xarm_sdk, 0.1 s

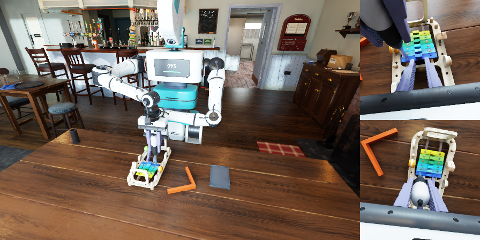R 444 -15 138, -1 0 -100, -1 -100 0, 34. L 420 -49 44, 65 -1 -76, -2 -100 0, 25. Base. Camera 1101 245 644, -88 -18 -45, -20 98 1
right.set_servo_cartesian([443.7, -15.2, 137.7, -179.8, 0.3, -0.5])
right.set_gripper_position(227)
left.set_servo_cartesian([420.2, -48.5, 43.6, 179.9, -40.4, -0.9])
left.set_gripper_position(163)
base.move(0.0, 0.0, 0.0)

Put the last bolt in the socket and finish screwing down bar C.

right.set_servo_cartesian([444.1, -16.2, 134.7, -179.8, 0.3, -0.6])
right.set_gripper_position(162)
left.set_servo_cartesian([420.5, -48.2, 42.3, 179.9, -40.2, -0.8])
